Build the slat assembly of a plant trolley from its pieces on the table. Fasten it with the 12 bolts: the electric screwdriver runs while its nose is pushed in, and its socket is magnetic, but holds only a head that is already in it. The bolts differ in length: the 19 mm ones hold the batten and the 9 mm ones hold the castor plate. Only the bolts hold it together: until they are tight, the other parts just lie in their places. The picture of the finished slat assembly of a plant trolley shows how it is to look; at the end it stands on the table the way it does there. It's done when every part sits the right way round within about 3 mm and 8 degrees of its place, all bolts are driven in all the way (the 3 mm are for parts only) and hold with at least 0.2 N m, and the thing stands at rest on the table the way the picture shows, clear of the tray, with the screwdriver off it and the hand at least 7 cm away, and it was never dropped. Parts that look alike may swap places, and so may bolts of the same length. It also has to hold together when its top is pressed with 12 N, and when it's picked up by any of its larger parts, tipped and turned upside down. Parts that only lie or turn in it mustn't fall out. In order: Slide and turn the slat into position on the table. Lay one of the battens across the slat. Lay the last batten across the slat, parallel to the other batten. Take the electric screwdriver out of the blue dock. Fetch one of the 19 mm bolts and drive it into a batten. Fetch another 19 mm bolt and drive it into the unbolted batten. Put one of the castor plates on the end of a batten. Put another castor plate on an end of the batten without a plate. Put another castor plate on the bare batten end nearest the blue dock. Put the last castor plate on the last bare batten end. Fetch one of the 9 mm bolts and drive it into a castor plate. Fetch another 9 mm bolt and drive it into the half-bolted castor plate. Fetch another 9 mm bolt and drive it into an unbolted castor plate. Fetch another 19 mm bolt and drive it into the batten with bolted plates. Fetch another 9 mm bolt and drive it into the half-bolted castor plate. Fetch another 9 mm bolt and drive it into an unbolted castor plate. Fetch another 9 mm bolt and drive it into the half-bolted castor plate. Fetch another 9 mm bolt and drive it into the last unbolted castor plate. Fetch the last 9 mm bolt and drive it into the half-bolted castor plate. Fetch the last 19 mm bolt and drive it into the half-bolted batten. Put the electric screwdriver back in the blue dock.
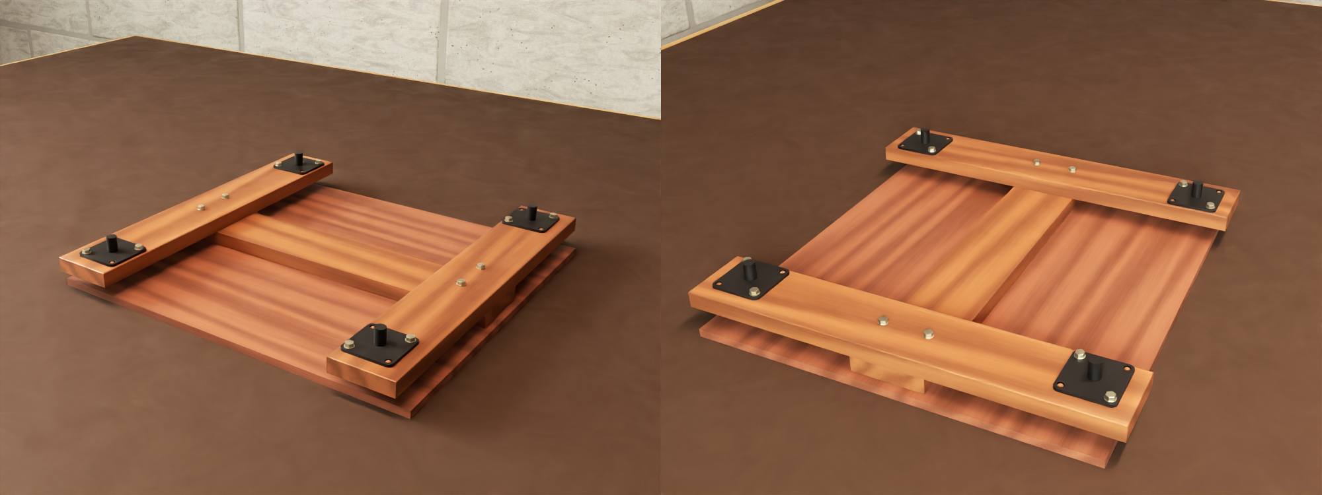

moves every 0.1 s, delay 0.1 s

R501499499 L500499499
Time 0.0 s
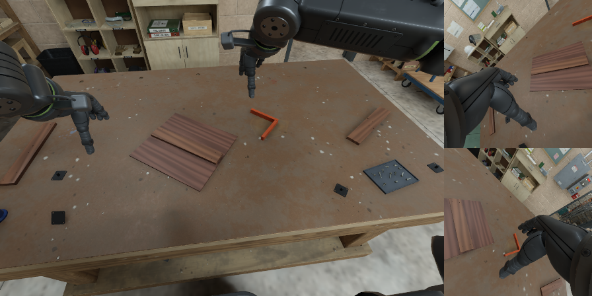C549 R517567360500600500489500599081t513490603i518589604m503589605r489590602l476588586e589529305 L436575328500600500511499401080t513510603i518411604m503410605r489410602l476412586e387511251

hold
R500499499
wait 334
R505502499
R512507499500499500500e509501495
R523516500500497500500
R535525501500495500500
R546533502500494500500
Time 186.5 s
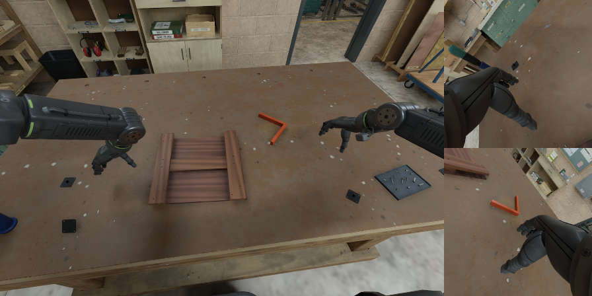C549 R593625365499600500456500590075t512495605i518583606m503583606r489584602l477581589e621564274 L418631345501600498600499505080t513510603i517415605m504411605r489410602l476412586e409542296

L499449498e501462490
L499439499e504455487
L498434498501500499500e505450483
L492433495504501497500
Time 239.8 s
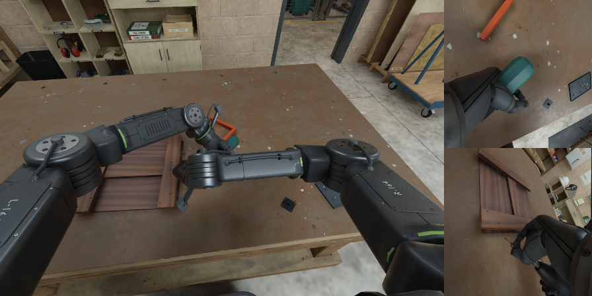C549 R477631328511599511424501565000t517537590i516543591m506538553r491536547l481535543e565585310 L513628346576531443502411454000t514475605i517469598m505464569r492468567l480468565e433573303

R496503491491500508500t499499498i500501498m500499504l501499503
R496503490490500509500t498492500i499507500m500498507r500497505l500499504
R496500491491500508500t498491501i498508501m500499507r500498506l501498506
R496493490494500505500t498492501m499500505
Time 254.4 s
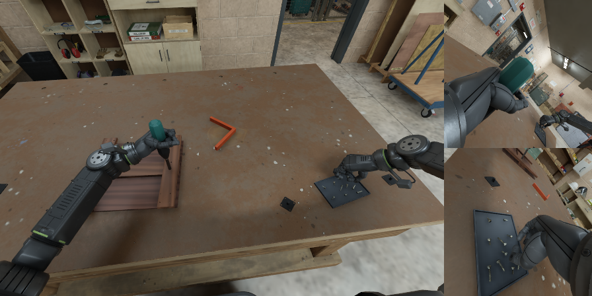C549 R602644339499600500409500542004t514527590i515551592m505537562r492534555l482532550e623564267 L470603349599495484484511402000t514475605i517469598m505464569r492468567l480468565e405611260

hold
L499503498
hold
hold
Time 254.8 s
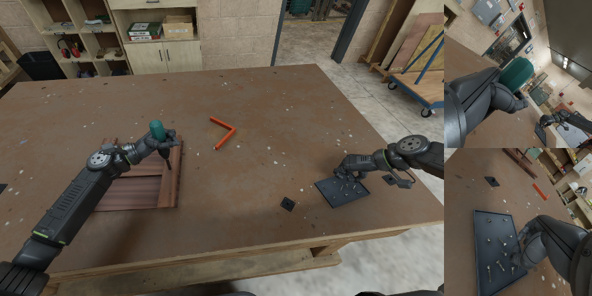C549 R602644339500600500409500542004t514527590i515551592m505537562r492534555l482532550e623564267 L471603348599496484484512402000t514475605i517469598m505464569r492468567l480468565e405611260

hold
Le557536493
L499503499
L498506500
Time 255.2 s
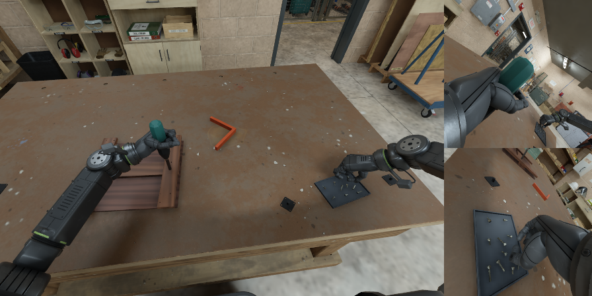C549 R602644339500600500409500542004t514527590i515551592m505537562r492534555l482532550e623564267 L471602348598496483483513402000t514475605i517469598m505464569r492468567l480469565e408613260

L499506501
L499503500
hold
L499503499
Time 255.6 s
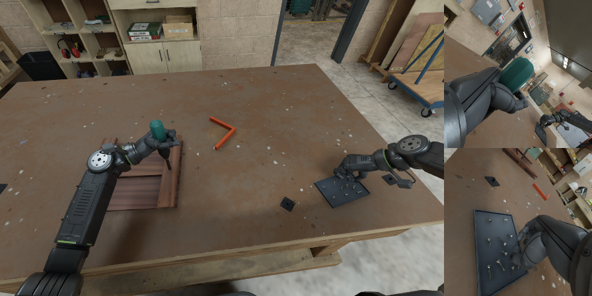C549 R602644339500600500409500543004t514527590i515551592m505537562r492534555l482532550e623564267 L471603348599496484484511402000t514475605i517469598m505464569r492468567l480469565e418619259

L499504499
hold
L499504499
hold
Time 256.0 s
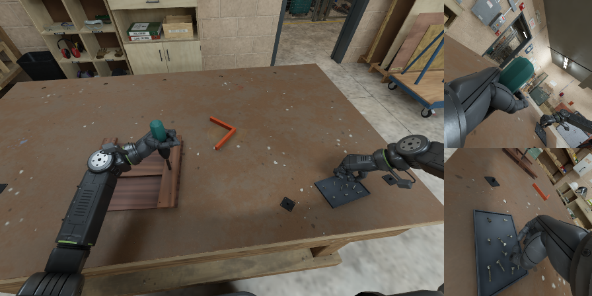C549 R602644339499600500409499542004t514527590i515551592m505537562r492534555l482532550e623564267 L471603349599496484484511402000t514475605i517469598m505464569r492468567l480469565e419620259

hold
hold
hold
hold
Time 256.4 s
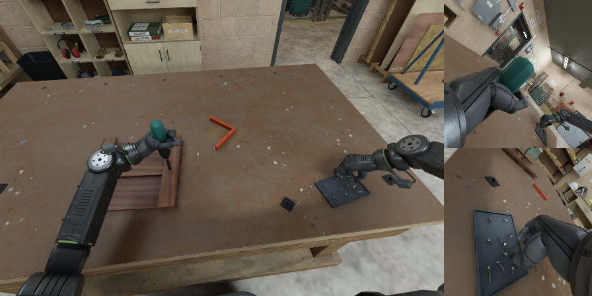C549 R602644339500600500409500542004t514527590i515551592m505537562r492534555l482532550e623564267 L471603349599496484484511402000t514475605i517469598m505464569r492468567l480469565e419620259

hold
hold
L499504499
hold
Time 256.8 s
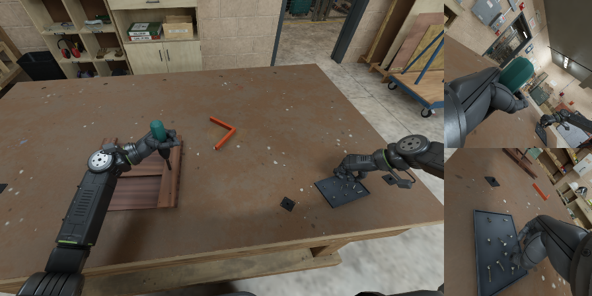C549 R602644339500600500409500542004t514527590i515551592m505537562r492534555l482532550e623564267 L471603349599496484484511402000t514475605i517469598m505464569r492468567l480469565e419620259

hold
hold
hold
L499504499
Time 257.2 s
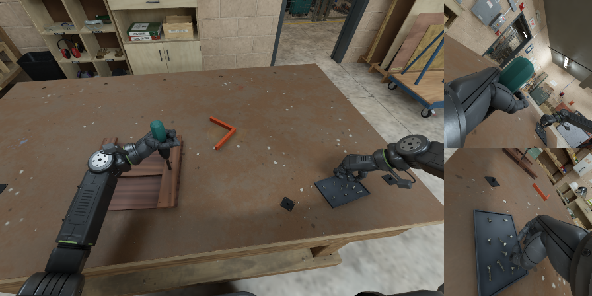C549 R602644339500600500409499542004t514527590i515551592m505537562r492534555l482532550e623564267 L471603349599496484484511402000t514475605i517469598m505464569r492468567l480469565e419620259

hold
hold
hold
hold
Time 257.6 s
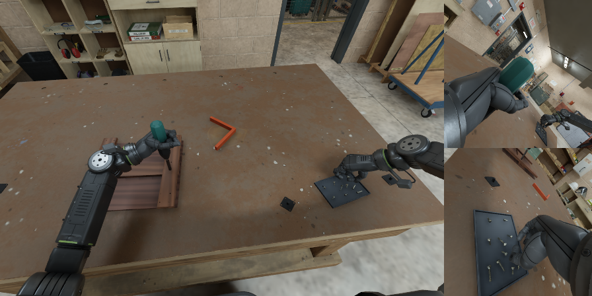C549 R602644339500600500409499542004t514527590i515551592m505537562r492534555l482532550e623564267 L471604349599496484484511402000t514475605i517469598m505464569r492468567l480469565e419620259

hold
hold
hold
hold
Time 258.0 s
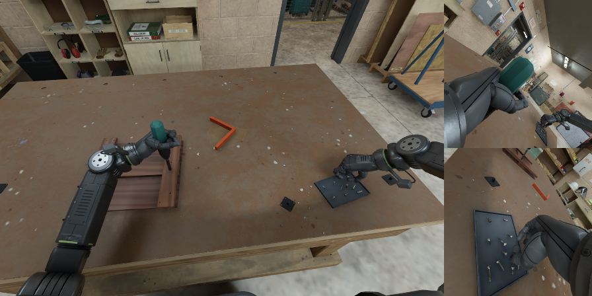C549 R602644339500600500409500542004t514527590i515551592m505537562r492534555l482532550e623564267 L471604349599496484484511402000t514475605i517469598m505464569r492468567l480469565e419620259

Le517507499
hold
L499504499
hold
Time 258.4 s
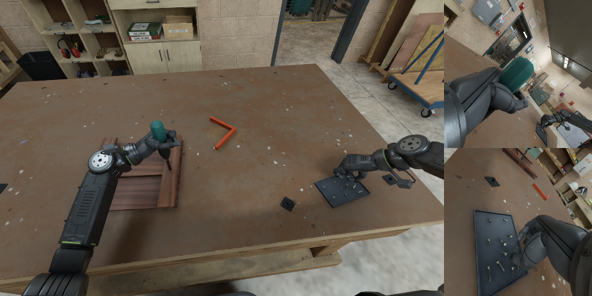C549 R602644339500600500409500542004t514527590i515551592m505537562r492534555l482532550e623564267 L471604349599496484485511402000t514475605i517469598m505464569r492468567l480469565e422621259

hold
hold
L499504499
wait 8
Le508503499
hold
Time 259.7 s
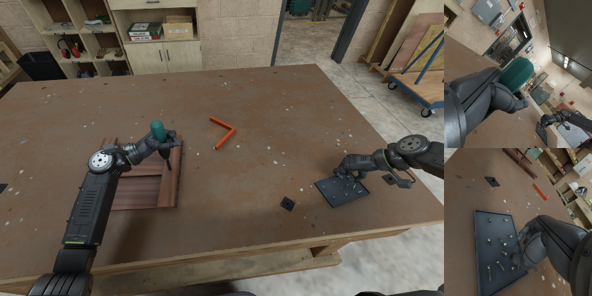C549 R601644339499600500409499542004t514527590i515551592m505537562r492534555l482532550e623564267 L471604349599497484484511402000t514475605i517469598m505464569r492468567l480469565e423621259

hold
hold
hold
hold
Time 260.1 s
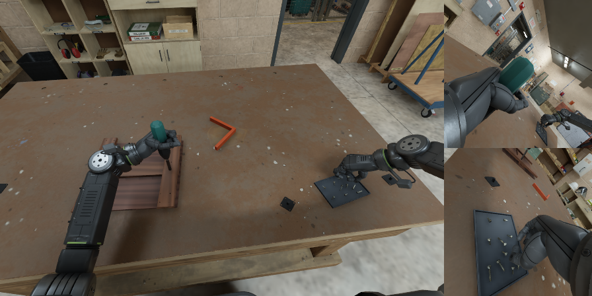C549 R602644339500600500409499542004t514527590i515551592m505537562r492534555l482532550e623564267 L471604349599497484484511402000t514475605i517469598m505464569r492468567l480469565e424621259

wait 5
R498501497
R497505492
R496509488
R495512487
R496513489
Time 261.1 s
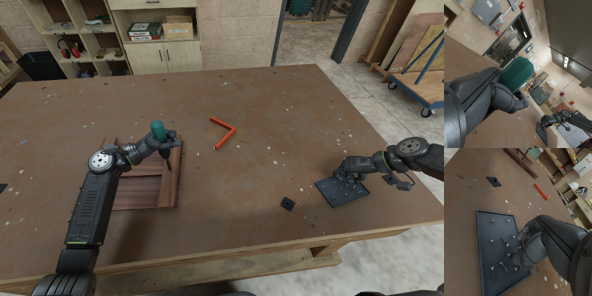C549 R601645338500600500410499543004t514527590i515551592m505537562r492534555l482532550e623564266 L471604349599497484484511402000t514475605i517469598m505464569r492468567l480469565e424621259

R497513494
R498510497
R498507499
hold
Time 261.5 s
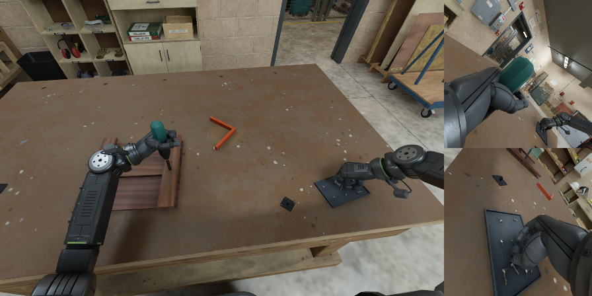C549 R600650335499600500409499543004t514527590i515551592m505537562r492534555l482532550e623565266 L471604349599497484484511402000t514475605i517469598m505464569r492468567l480469565e424621259

hold
Ri499501500
hold
hold
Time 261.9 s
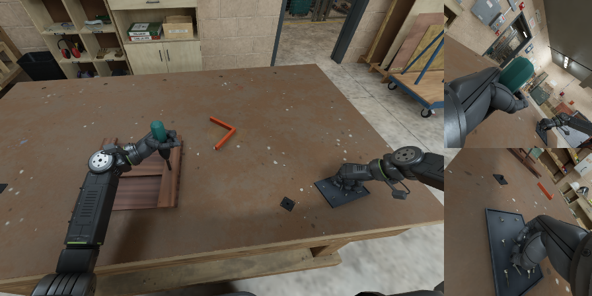C549 R600650335499600500409499542004t514527590i515551591m505537562r492534555l482532550e623565267 L471604349599497484484511402000t514475605i517469598m505464569r492468567l480469565e424621259

hold
hold
Ri499501501
hold
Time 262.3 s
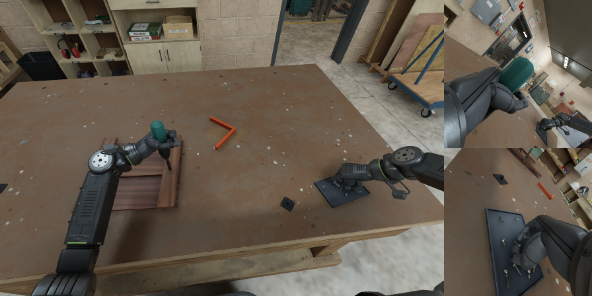C549 R600650335499600500409499542004t514527590i515551591m505537562r492534555l482532550e623565267 L471604349599497484484511402000t514475605i517469598m505464569r492468567l480469565e424621259

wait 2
Ri500501501
Rt500503499i500498499m500500499
Rt501506498i501495498m500500497r500500498l500500498
Rl501500498
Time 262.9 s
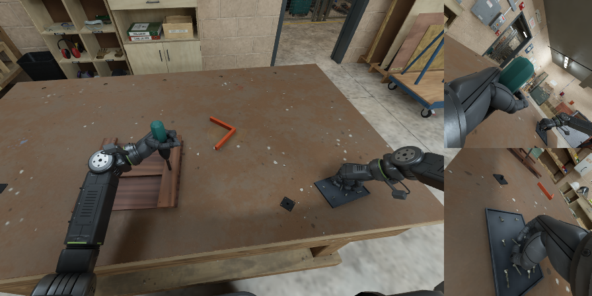C549 R600650335499600500409499542003t514528590i515550591m505537562r492534555l482532550e623565267 L471604349599497484484511402000t514475605i517469598m505464569r492468567l480469565e424621259

Rt500503499i500497499m500500497r500500497
Rt500503499i500497499m500500497l501500498
Ri500498500r500500498
Ri500498500m500500497r500500498l500500498
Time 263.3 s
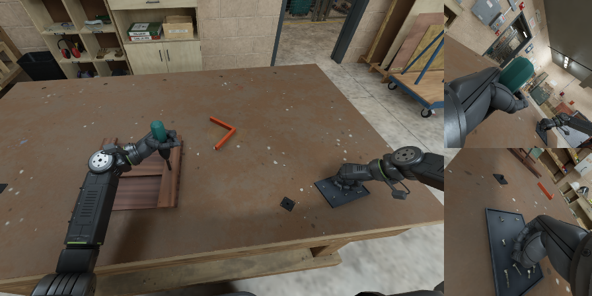C549 R600651335499600500409499542000t515533588i516546589m505537558r492534552l483532547e623565266 L471604349599497484484511402000t514475605i517469598m505464569r492468567l480469565e424621259

R499500500t500503500i500497500r500500498l500500498
Rm500500498r500500498
R499501500t500502500i500498500m500500498r500500498l500501498
Rt500501500i500499500m500501499r500501498
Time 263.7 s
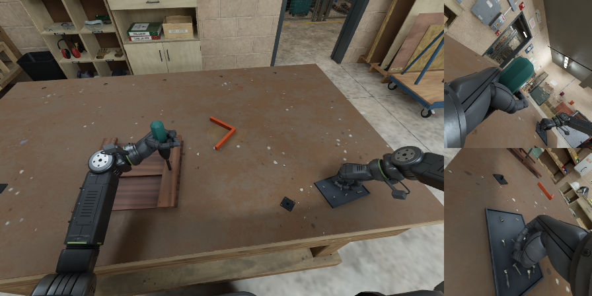C549 R600650335499600500409499542000t515534589i516545590m505537555r492533550l482533545e623565267 L471604349599497484484511402000t514475605i517469598m505464569r492468567l480469565e424621259

Rt500502499i500498499r500501499
R500500500t500503499i500497499l500501499
Rt500502499i500498499r500501500l500501500
hold
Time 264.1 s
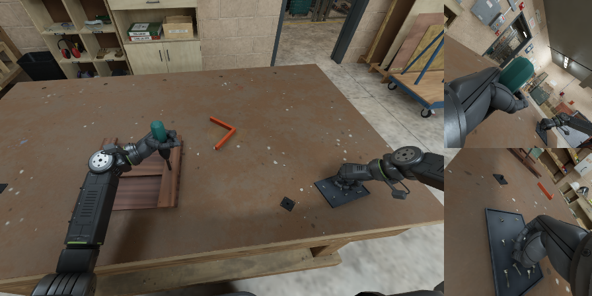C549 R600650335499600500409499542000t515534589i516545590m505537554r492534549l482534544e623565267 L471604349599497484484512402000t514475605i517469598m505464569r492468567l480469565e424621259

Rt501504498i501496498 L499505499
R499500499m500500499r500501499l500501499
L498504499
hold
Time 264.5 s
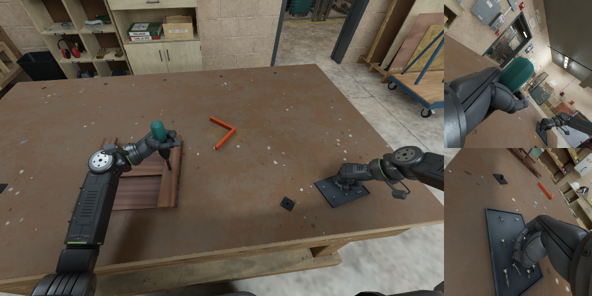C549 R600650335499600500409499542000t515534589i516545590m505537554r492535548l482535544e623565267 L471604349599497484484512402000t514475605i517469598m505464569r492468567l480469565e424621259

Rr499501499
hold
hold
Rt500504499
